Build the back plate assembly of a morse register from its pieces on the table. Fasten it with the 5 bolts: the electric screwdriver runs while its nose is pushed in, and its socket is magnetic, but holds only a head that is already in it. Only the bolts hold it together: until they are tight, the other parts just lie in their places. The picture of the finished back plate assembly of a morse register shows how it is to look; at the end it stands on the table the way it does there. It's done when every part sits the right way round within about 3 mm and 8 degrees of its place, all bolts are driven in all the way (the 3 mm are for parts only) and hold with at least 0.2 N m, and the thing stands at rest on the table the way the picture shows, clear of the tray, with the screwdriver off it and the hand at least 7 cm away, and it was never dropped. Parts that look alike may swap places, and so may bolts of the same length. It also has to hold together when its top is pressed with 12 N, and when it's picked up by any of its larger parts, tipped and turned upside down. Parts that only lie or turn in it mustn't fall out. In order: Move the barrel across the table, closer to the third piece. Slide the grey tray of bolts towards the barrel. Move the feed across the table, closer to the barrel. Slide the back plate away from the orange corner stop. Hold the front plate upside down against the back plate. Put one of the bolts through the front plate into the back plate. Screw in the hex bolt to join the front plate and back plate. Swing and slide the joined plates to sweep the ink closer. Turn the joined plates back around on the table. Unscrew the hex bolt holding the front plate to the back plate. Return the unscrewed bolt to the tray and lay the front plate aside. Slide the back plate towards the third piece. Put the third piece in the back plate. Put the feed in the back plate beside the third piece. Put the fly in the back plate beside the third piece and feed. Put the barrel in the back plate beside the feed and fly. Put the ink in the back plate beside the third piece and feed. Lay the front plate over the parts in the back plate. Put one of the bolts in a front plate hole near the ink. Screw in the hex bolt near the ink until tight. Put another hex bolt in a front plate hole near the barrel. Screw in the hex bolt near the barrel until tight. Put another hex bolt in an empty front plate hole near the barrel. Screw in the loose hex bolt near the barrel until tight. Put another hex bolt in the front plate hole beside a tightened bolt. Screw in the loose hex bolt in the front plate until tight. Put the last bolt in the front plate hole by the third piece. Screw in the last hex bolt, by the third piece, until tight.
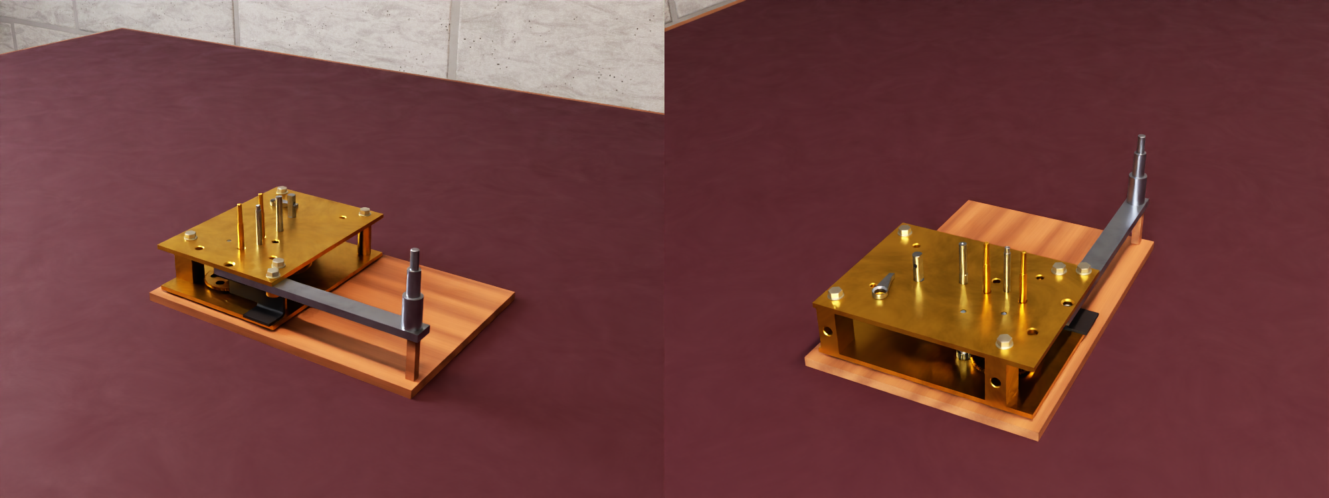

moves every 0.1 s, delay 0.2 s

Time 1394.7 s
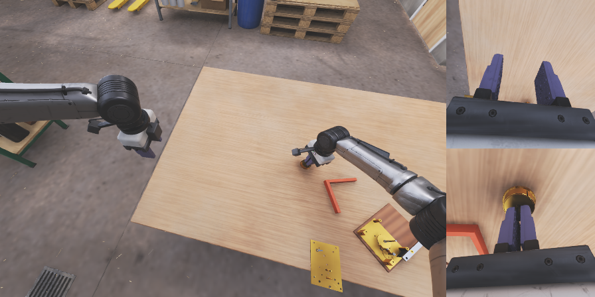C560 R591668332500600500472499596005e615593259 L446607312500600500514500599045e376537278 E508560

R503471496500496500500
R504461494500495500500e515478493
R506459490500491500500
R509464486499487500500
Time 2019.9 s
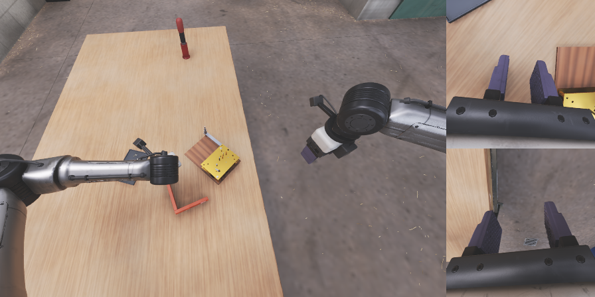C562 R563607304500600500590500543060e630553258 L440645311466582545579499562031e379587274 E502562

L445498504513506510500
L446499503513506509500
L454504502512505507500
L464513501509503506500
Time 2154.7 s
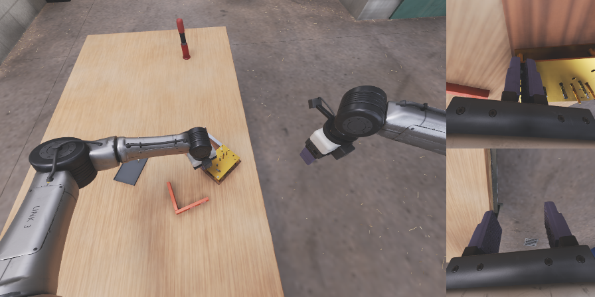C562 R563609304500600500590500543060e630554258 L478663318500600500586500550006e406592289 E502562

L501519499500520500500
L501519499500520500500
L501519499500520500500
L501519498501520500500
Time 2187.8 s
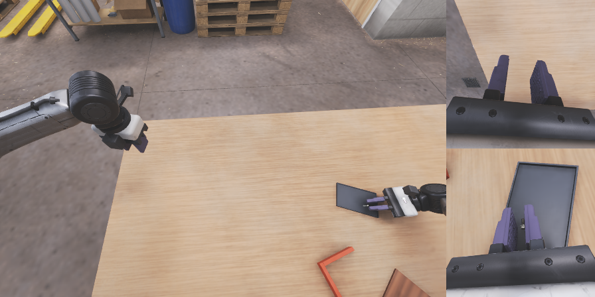C562 R633665280415553498497500600014e644586226 L437604308500600501599500485032e368566267 E502562

R500503500
R500504499
R500500500 L500500500
hold
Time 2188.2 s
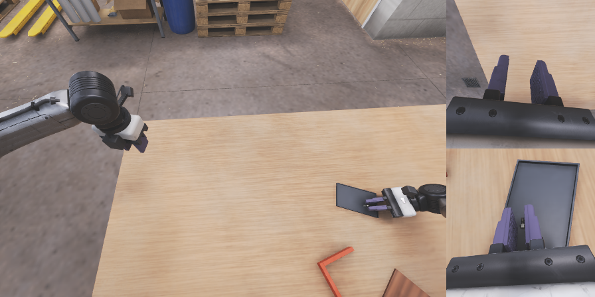C562 R633666280415553498497500600014e644588226 L437605308500600501599500485032e368566267 E502562

hold
hold
R500500500
hold
hold
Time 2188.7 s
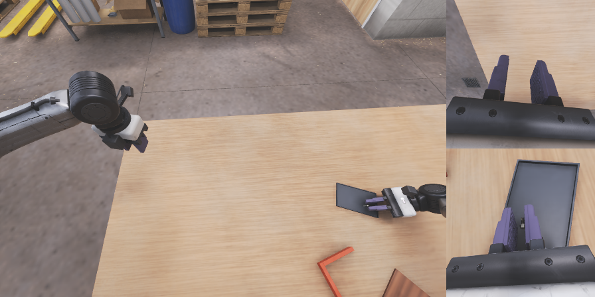C562 R633666280415553498497500600014e644588226 L437605308500600501599500485032e368566267 E502562

hold
R500500500500500500486
hold
hold
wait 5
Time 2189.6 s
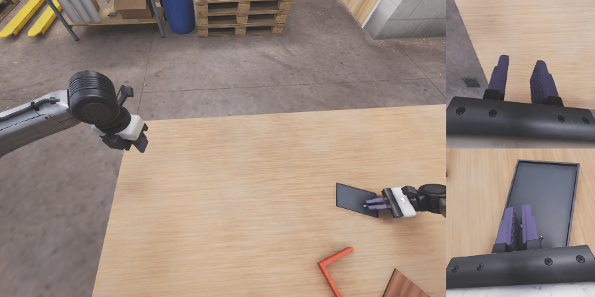C562 R633666280415553498497500600008e644588226 L437605308500600501599500485032e368566267 E502562

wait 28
R500495500
R499488500
R500477500
R500469500
R501462500
R500458500
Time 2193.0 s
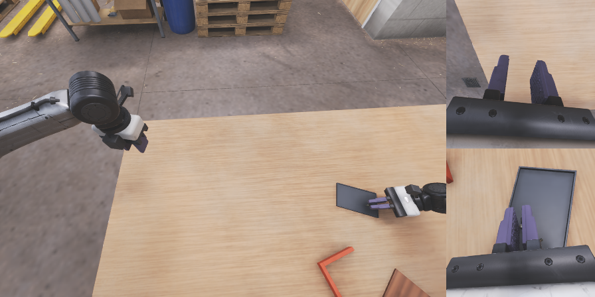C562 R632661280415553498497500600008e645585223 L437605308500600501599500485032e368566267 E502562

R499460500
R499466500
R499475500
R500483500
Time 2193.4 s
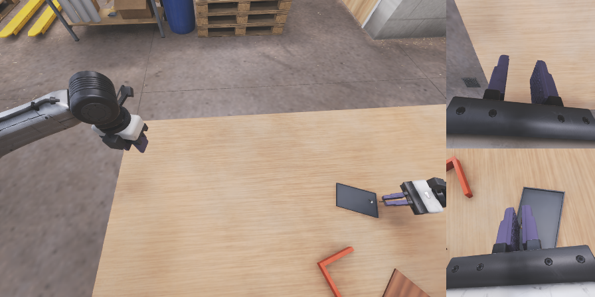C562 R632644280416554498497500600008e648576216 L437605308500600501599500485032e368566267 E502562

R500491501
hold
hold
hold
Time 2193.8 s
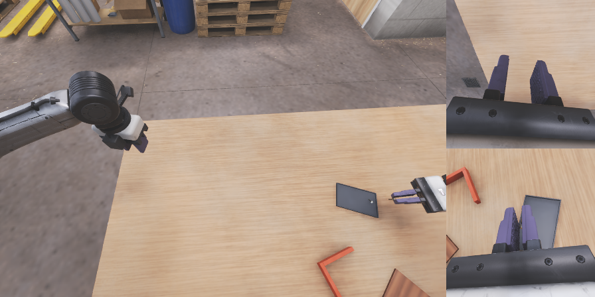C562 R632636280415553498497500600008e649573212 L437605308500600501599500485032e368566267 E502562

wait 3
B500500494
B500500482
B500500466
B500500451
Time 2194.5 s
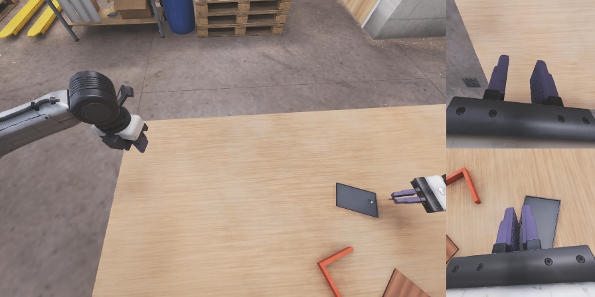C562 R632636280415553498497500600008e649573213 L437604308500600501599500485032e368566267 E502562

B500500439
B500500432
B500500430
B500500432
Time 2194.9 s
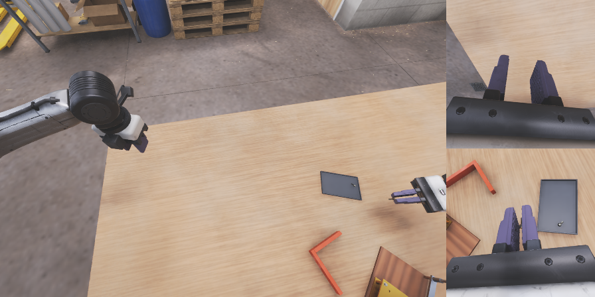C562 R632636280415553498497500600008e649573212 L437605308500600501599500485032e368566267 E502562

B500500438
B500500447
B500500461
R499500500 B500500477
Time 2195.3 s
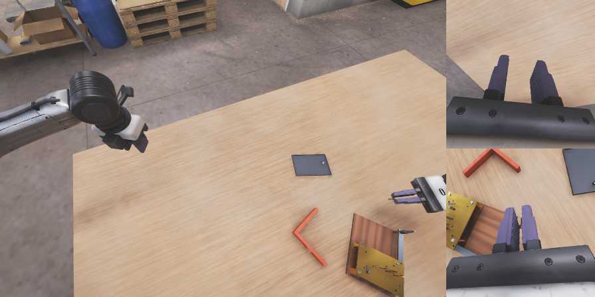C562 R632636280415553498497500600008e649573212 L437605308500600500599500485032e368566267 E502562

hold
hold
hold
hold
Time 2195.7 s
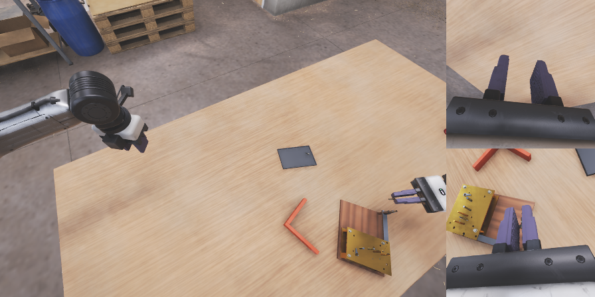C562 R632636280415553498497500600008e649573212 L437605308500600500599500485032e368566267 E502562

hold
hold
hold
hold
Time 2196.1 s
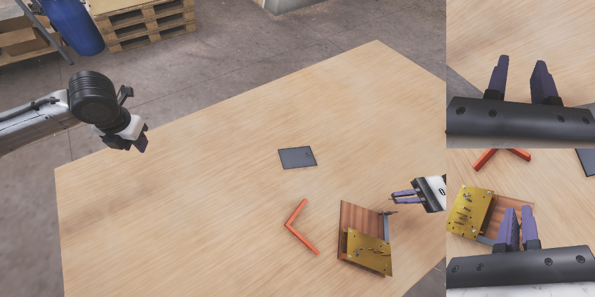C562 R632636280415553498497500600008e649573212 L437605308500600501599500485032e368566267 E502562

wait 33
R500500498500497499500
R501501496501493496500
R501501493503487493500
R502502489504481490500
R503502486504477488500
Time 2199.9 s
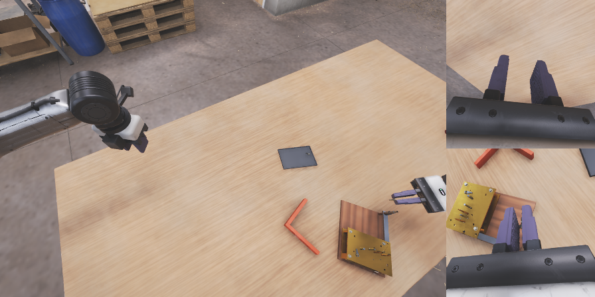C562 R632636279417555494493499600008e649573213 L437605308500600501599500485032e368566267 E502562

R503502486504475487500
R504501486505474487500
R504501486506474487500
R505502486508475488500
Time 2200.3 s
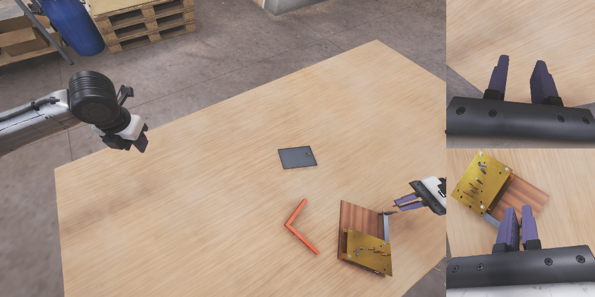C562 R633637274432569474461497592008e649572213 L437605308500600501599500485032e368566267 E502562

R504502487509474490500
R504501488510474491500
R504501489511474491500
R504501489512475492500
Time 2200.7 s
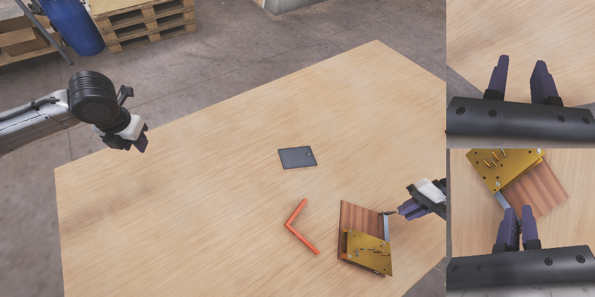C562 R635638268459583462429497570008e649570210 L437605308500600501599500485032e368566267 E502562

R504501489512475494500
R503501490512475495500
R503501490513474497500
R503500490514474498500
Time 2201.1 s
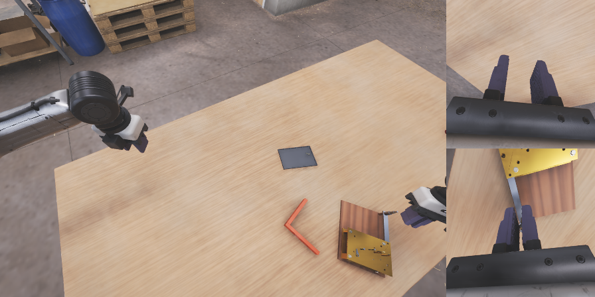C562 R637638263483593466408497538008e650566203 L437605308500600501599500485032e368566267 E502562

R502500490514475499500e498489472
R502501491514475500500
R501501491514474501500
R500500491514475503500
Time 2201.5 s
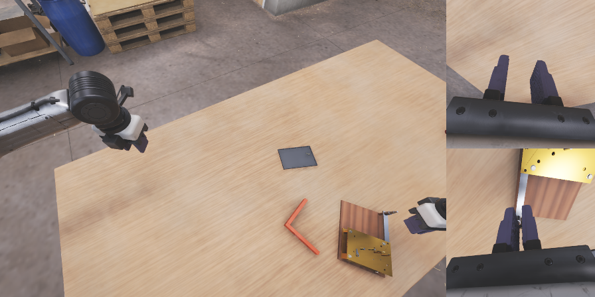C562 R638638258497598482400497500008e649561193 L437604308500600501599500485032e368566267 E502562

R499500491514475505500
R499500490513474506500e493492474
R499500489512474507500
R499501489512476507500
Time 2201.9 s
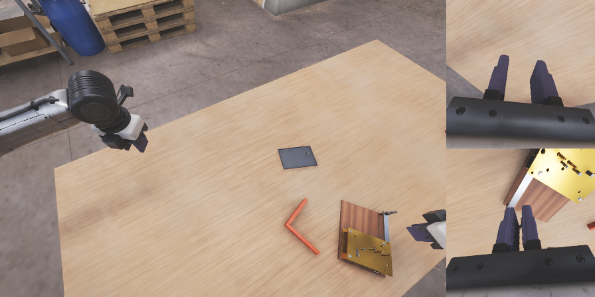C562 R638639255496600502408497462008e647556181 L437604308500600501599500485032e368566267 E502562

R500503489511477507500
R501510488508482505500
R502520486505490503500
R501524487502496502500
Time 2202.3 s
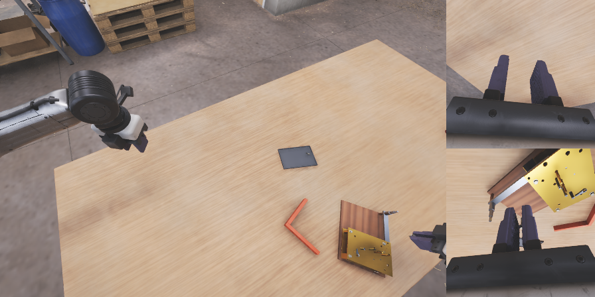C562 R638639250483597515428498431008e644553172 L437604308500600501599500485032e368566267 E502562

R500521490
R500513494e501504501
R500505497
R500501499
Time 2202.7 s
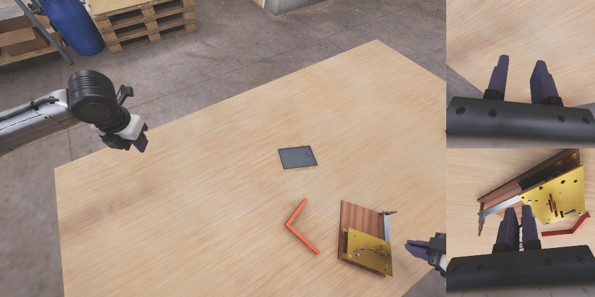C562 R638648244478596518434499424008e644554172 L437604308500600501599500485032e368566267 E502562

hold
R500500500500499499500
hold
R500500500500500500500
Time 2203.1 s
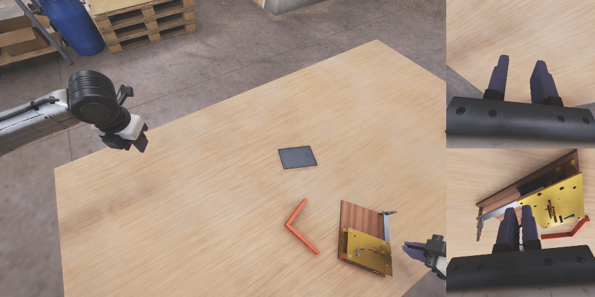C562 R638649244478596518434499425008e644555171 L437604308500600501599500485032e368566267 E502562

hold
hold
hold
hold
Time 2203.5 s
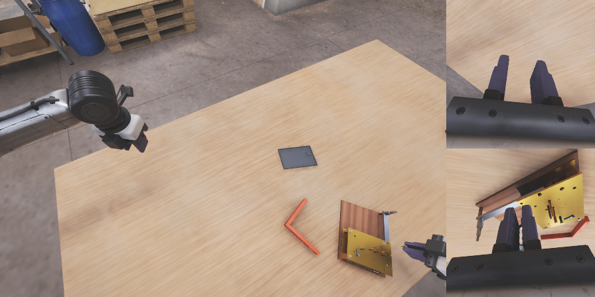C562 R638649244479596518435500424008e644555171 L437604308500600501599500485032e368566267 E502562

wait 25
R500501500
R498507502
R495513504
R494516504
R495516504
R498513502
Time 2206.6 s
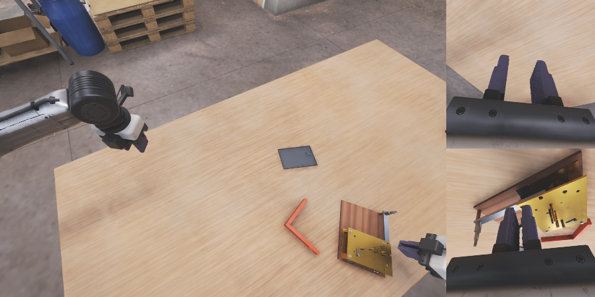C562 R637653245479596518435499424008e645556174 L437604308500600501599500485032e368566267 E502562

R499509501
R500505500
hold
hold
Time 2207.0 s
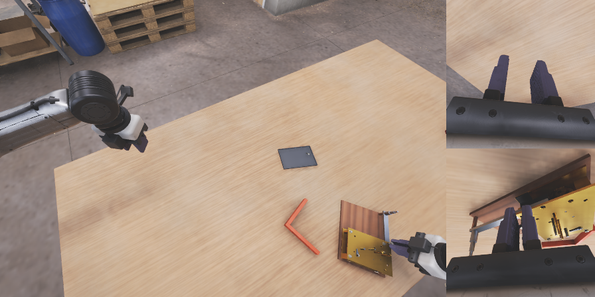C562 R636658246479596518435500424008e646558178 L437604308500600501599500485032e368566267 E502562

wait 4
R500499500
R501499500
hold
hold
hold
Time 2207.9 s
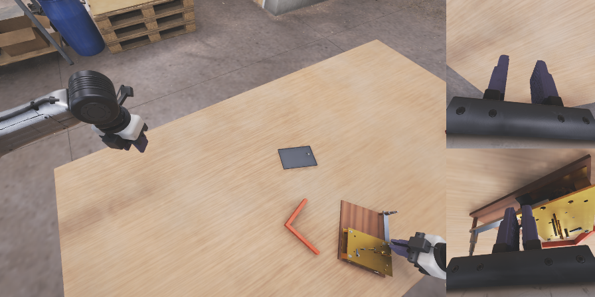C562 R636658246479596518435500424008e646558178 L437604308500600501599500485032e368566267 E502562

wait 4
L500501500
R500503500e500504499 L500503500
R500504500 L500504500
hold
hold
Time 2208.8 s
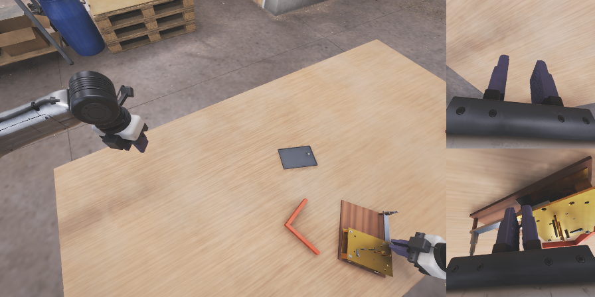C562 R636658246479596518435500424008e646558178 L437605308500600501599500485032e368566267 E502562

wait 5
R500500500500500500514
R500500500500500500506
hold
hold
hold
